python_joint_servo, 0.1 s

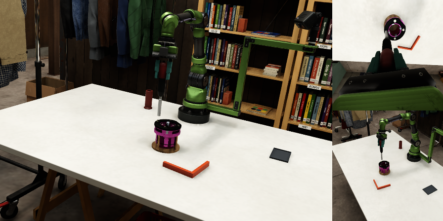R joints 6 9 6 86 -24 90 -44, 425 2 305, 17 5 -98, -29 96 0, 35. Camera 1676 620 633, -86 -40 -32, -45 89 9
arm.servo_j([0.106, 0.161, 0.097, 1.493, -0.426, 1.571, -0.772])
arm.gripper.move(0.035)

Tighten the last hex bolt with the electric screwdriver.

arm.servo_j([0.102, 0.177, 0.099, 1.487, -0.424, 1.559, -0.762])
arm.gripper.move(0.000)
